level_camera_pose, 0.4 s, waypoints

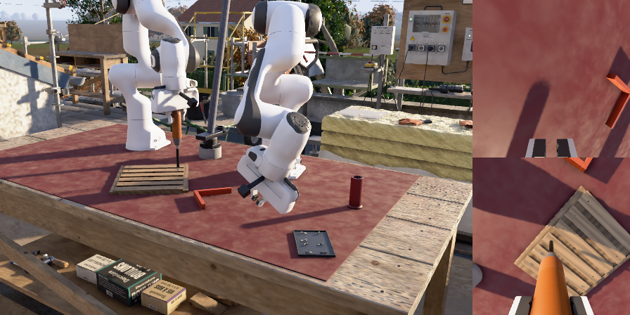R -217 350 1710, 4 100 -3, -68 0 -73, 34. L 66 494 1274, -34 88 33, -64 -47 60, 10. Camera 1341, 0 28 96, 100 -1 0
R446588678504600497432500427034 L516624568466588533436453560010

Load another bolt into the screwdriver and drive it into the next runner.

R446587678504600497432500427025 L532627553484597516464479591010
